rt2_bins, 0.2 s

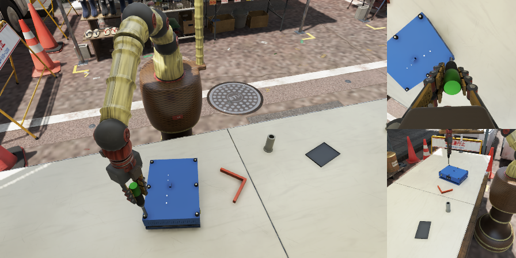R 775 -219 264, 2 2 -100, 73 -69 0, 30. Base. Camera 1221 -98 961, -70 13 -70, 22 98 -4

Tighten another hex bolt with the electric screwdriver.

0 123 117 127 139 125 128 255 128 128 128
